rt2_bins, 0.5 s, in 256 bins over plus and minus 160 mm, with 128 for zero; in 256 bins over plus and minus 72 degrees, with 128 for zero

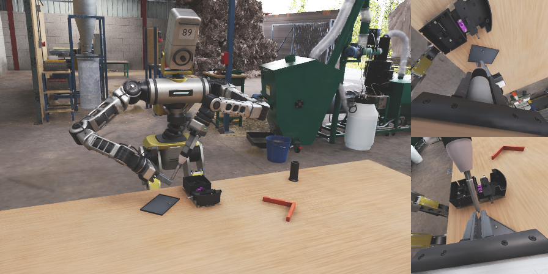R 429 -148 87, 0 80 -60, 100 0 -1, 9. L 431 -69 212, 0 -47 -88, 76 -58 31, 36. Base. Camera 1658 -474 643, -89 35 -28, 36 93 3

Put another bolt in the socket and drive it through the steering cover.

0 128 128 128 128 128 128 233 135 141 141 139 124 119 194 128 128 128
